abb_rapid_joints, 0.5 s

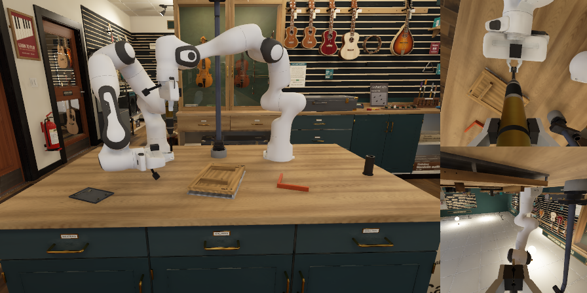R joints -44 33 33 138 51 84 21, 403 -226 137, -34 94 0, -94 -34 0, 2. L joints 35 23 29 88 -12 71 0, 400 -215 347, 0 -1 -100, -91 -41 0, 31. Camera 1476 -18 463, -97 2 -26, 2 100 -1
T_ROB_R: MoveAbsJ [-43.9,33.4,32.7,138.3,51.3,83.8,20.7], vmax, fine, tool0;
T_ROB_R: g_MoveTo 1.7;
T_ROB_L: MoveAbsJ [35.2,23.1,29.3,88.2,-11.6,71.1,0.3], vmax, fine, tool0;
T_ROB_L: g_MoveTo 31.0;

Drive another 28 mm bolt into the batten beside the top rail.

T_ROB_R: MoveAbsJ [-43.9,33.3,32.8,138.4,51.3,83.9,20.7], vmax, fine, tool0;
T_ROB_R: g_MoveTo 0.4;
T_ROB_L: MoveAbsJ [35.2,23.5,29.1,89.2,-11.8,69.8,0.5], vmax, fine, tool0;
T_ROB_L: g_MoveTo 0.0;
